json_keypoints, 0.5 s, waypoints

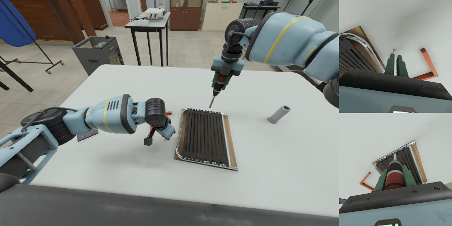R 654 -185 207, -3 2 -100, -34 -94 -1, 37. L 468 52 38, 13 -11 -99, 59 81 -1, 8. Base. Head 5 50. Camera 199 6 527, 64 6 -76, 8 -100 0
{"right": {"points": [657.8, -187.0, 327.4, 663.6, -158.0, 207.6, 644.3, -211.8, 207.3]}, "left": {"points": [451.6, 64.2, 156.3, 475.7, 62.8, 37.9, 459.3, 40.4, 38.1]}, "base": [0.0, 0.0, 0.000], "head": [0.085, 0.867]}

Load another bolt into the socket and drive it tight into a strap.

{"right": {"points": [657.5, -186.7, 328.7, 661.3, -163.3, 208.9, 646.1, -205.8, 208.6]}, "left": {"points": [451.1, 57.0, 148.9, 475.7, 56.0, 30.6, 458.8, 32.7, 30.7]}, "base": [0.1, -0.1, 0.000]}
